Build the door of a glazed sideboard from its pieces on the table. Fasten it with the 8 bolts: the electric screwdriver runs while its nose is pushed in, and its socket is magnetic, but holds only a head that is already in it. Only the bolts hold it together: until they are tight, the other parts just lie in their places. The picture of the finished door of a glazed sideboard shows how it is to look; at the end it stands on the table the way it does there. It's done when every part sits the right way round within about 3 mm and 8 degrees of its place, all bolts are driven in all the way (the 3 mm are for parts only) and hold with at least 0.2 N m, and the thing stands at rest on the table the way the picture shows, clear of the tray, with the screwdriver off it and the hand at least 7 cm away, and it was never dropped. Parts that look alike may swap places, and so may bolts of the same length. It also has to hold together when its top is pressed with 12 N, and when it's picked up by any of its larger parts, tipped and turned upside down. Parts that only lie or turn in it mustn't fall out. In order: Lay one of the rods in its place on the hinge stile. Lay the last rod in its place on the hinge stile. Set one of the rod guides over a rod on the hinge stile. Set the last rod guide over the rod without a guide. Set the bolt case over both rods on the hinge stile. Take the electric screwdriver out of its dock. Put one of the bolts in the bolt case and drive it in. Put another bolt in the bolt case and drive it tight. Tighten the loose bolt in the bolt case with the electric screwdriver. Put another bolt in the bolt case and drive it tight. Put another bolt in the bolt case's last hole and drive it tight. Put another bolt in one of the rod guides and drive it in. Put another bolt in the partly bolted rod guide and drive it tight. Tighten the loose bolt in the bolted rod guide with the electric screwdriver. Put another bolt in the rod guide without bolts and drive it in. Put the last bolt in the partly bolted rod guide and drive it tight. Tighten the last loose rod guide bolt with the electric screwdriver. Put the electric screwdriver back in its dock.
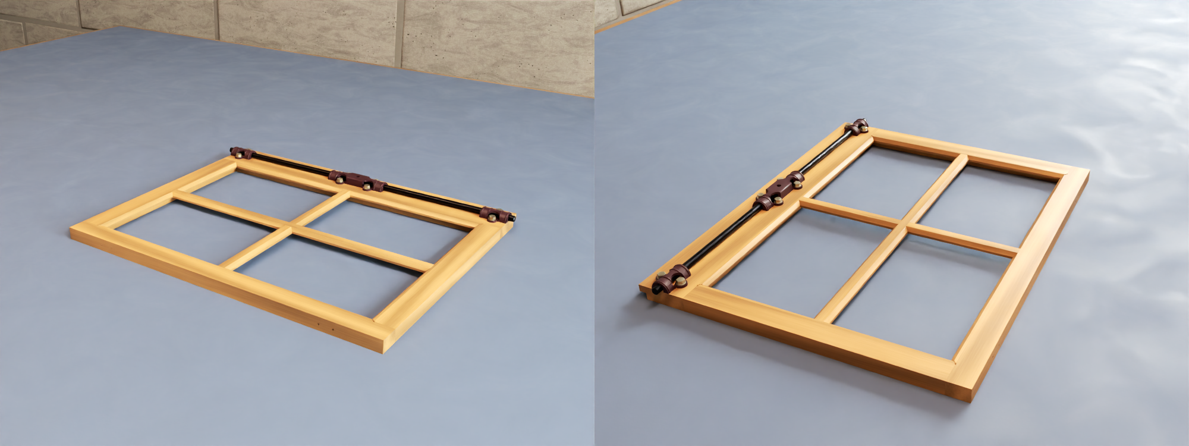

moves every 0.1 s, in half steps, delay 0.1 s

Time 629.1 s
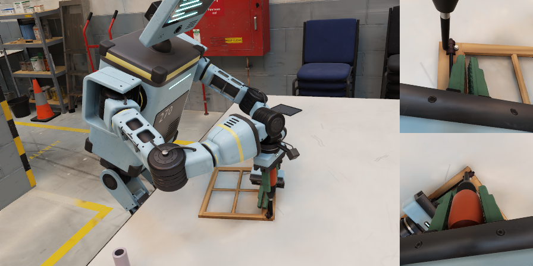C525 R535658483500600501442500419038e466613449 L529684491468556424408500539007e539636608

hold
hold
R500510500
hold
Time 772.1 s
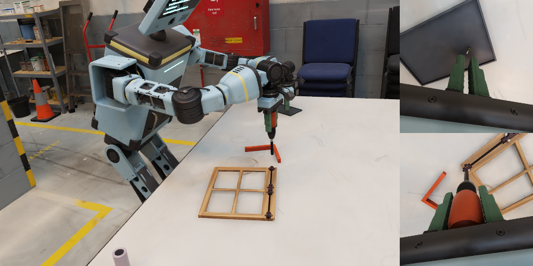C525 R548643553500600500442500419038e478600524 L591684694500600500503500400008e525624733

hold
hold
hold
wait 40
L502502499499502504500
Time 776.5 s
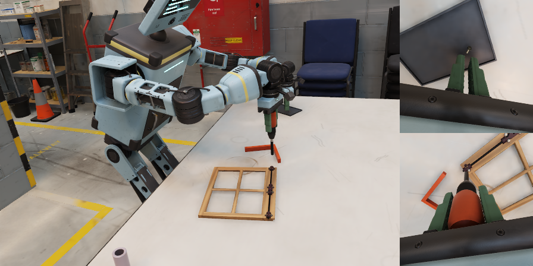C525 R548643553500600500442500419038e478600524 L592684694500600500503500400008e525624733

L502504501500502508500
L502506501501502510500
L502504501501502510500
L504504501500502508500
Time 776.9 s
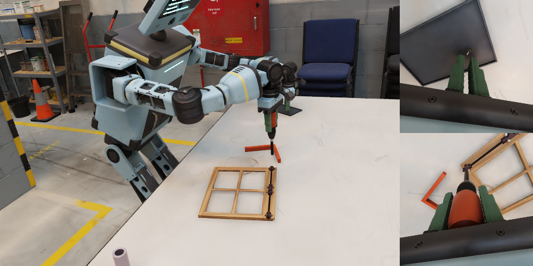C525 R548643553500600500442500419038e478600524 L592685695493600500501500400008e528624729

L502504501500502506500
L502506499
L500508500
L499508502
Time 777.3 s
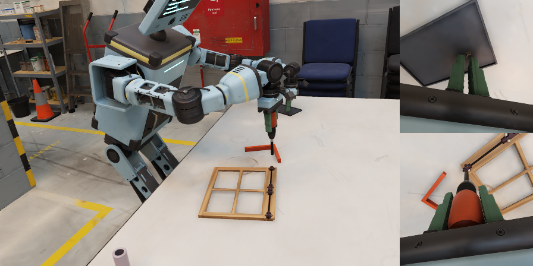C525 R548643553500600500442500419038e478600524 L593686695489599500500500400008e529625727

L498506501
L500504500
L500504500
L500502500
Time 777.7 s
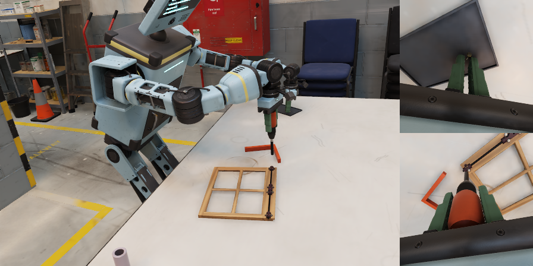C525 R548643553500600500442500419038e478600524 L593687695490599500500500400008e529625727

L500502500
L500504500
L500506500
L500500500
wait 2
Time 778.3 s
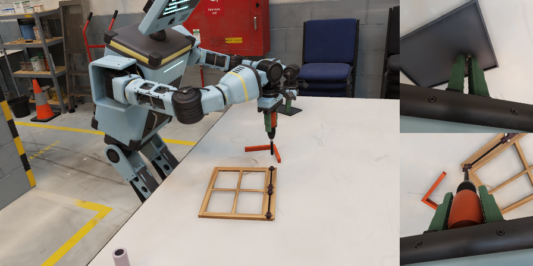C525 R548643553500600500442500419038e478600524 L593688695490599500500500400008e529625727

hold
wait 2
L500500500500500500497
hold
L500500500500500500497
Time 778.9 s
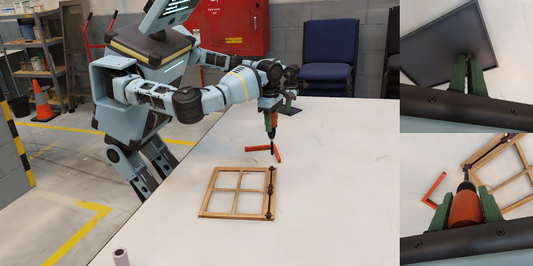C525 R548643553500600500442500419038e478600524 L593688695490599500500500400002e529625727

hold
L500498500
L500492500500500500504
L501486502
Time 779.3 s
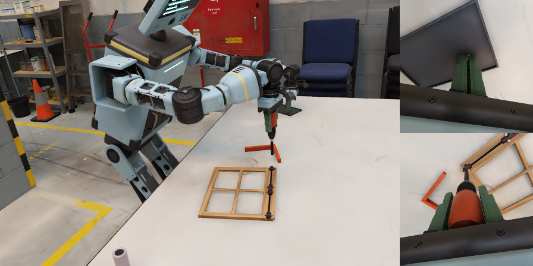C525 R548643553500600500442500419038e478600524 L593687695490599500500500400002e529625727

L501484502
L501484502
L500486500
L500490500
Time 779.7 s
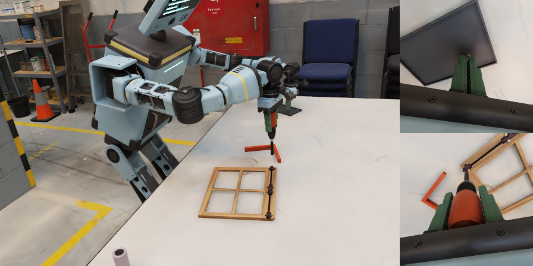C525 R548643553500600500442500419038e478600524 L593684695490599500500500400002e529624728

hold
hold
hold
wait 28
L498498492499504498500
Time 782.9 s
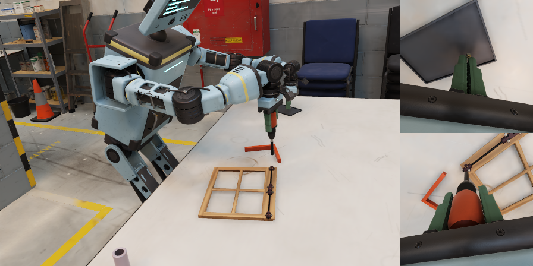C525 R548643553500600500442500419038e478600524 L593683695490599500500500400002e529624728

L493494481500508494500
L487486460499516488500
L482474436499526482500
L478470421497532476500
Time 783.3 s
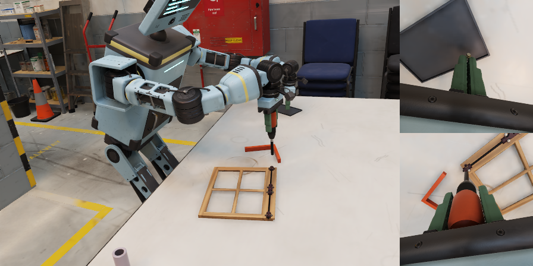C525 R549643553500600500442500419038e478600524 L591681688497600500491500400002e528624730

L476474411493536473500
L473480404490538472500
L476486397488540472500
L477494394486540473500
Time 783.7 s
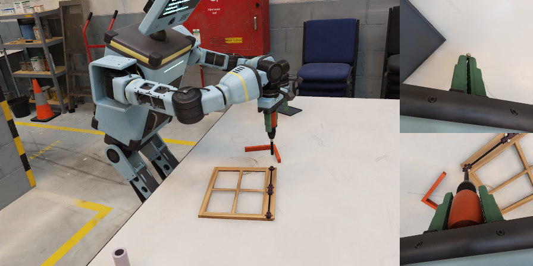C525 R548643553500600500442500419038e478600524 L586675668517598493463500407002e526626730

L477498394484540473500
L475500393483540476500
L472498391481540476500
L470498390477538477500
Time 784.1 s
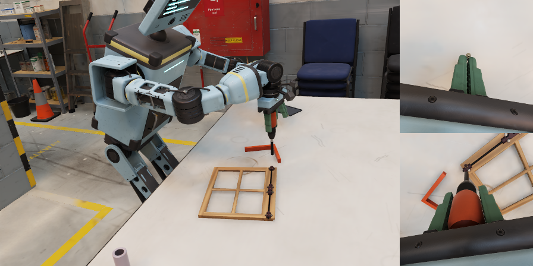C525 R548643553500600500442500419038e478600524 L580675644531591474436500423002e526631725

L465500389476538480500
L465500389476540480500
L466498393474540482500
L465498396473540485500
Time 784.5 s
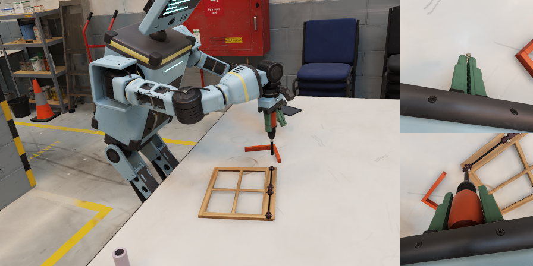C525 R548643553500600500442500419038e478600524 L573674619533579449416500445002e525638718

L463500394472540487500
L462500392470540490500e504516453
L462498392471538491500
L459500395469540494500
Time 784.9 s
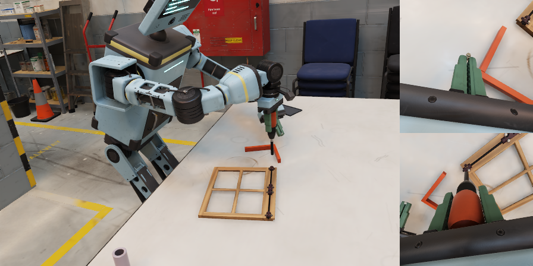C525 R548643553500600500442500419038e478600524 L565674595520563425404499474002e526642707

L457506398470540496500
L462506407470536498500
L466506416475532499500
L473504431480524501500
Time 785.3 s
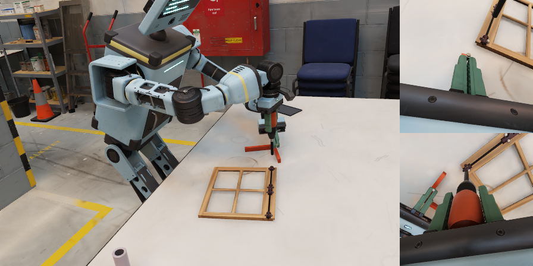C525 R548643553500600500442500419038e478600524 L555675573497544410400499503002e526646691

L478504444486516502500
L485504454492510500500
L487506462496506499500
L490506465
